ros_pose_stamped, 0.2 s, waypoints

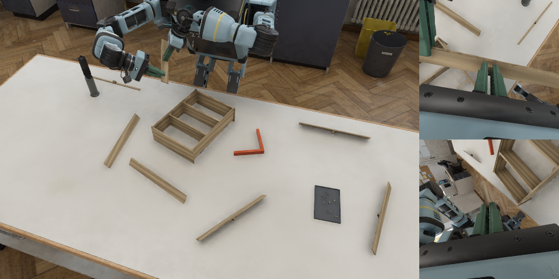R 558 -42 292, -37 78 -50, 21 -45 -87, 4. L 450 -71 298, 22 -45 -87, -91 -42 -1, 7. Base. Camera 1495 512 1107, -62 -23 -75, -33 94 -2
right_pose: {position: {x: 0.5576, y: -0.0419, z: 0.2920}, orientation: {x: -0.846, y: -0.188, z: 0.109, w: 0.488}}
right_gripper: {position: 0.0038}
left_pose: {position: {x: 0.4495, y: -0.0706, z: 0.2978}, orientation: {x: 0.813, y: -0.522, z: 0.222, w: 0.134}}
left_gripper: {position: 0.0067}
base: {forward: 0.0000, left: 0.0000, turn_left: 0.000}

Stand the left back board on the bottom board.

right_pose: {position: {x: 0.5573, y: -0.0420, z: 0.2921}, orientation: {x: -0.848, y: -0.188, z: 0.106, w: 0.483}}
right_gripper: {position: 0.0238}
left_pose: {position: {x: 0.4495, y: -0.0701, z: 0.2975}, orientation: {x: 0.812, y: -0.523, z: 0.222, w: 0.134}}
left_gripper: {position: 0.0001}
base: {forward: 0.0000, left: -0.0004, turn_left: 0.000}
